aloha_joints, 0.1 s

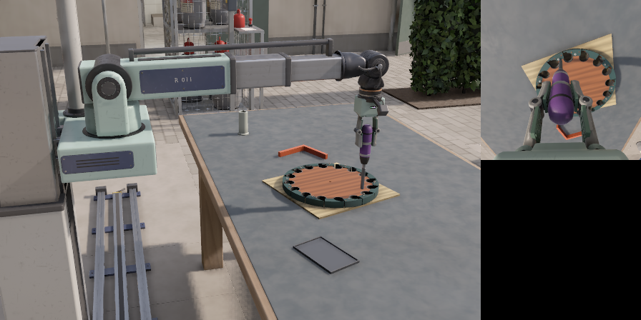R joints 1 91 131 131 0 -91 89, 770 -16 206, 0 0 -100, -100 1 0, 32. Torso joints 695. Base. Camera 83 -1375 728, 21 91 -37, 97 -22 -1
[0.019, 1.582, 0.131, 0.131, -0.002, -1.585, 1.557, 0.33, 0.695, 0.000, 0.000, 0.000]

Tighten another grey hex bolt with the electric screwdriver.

[0.017, 1.576, 0.133, 0.133, -0.001, -1.576, 1.560, 0.23, 0.695, 0.000, 0.000, 0.000]
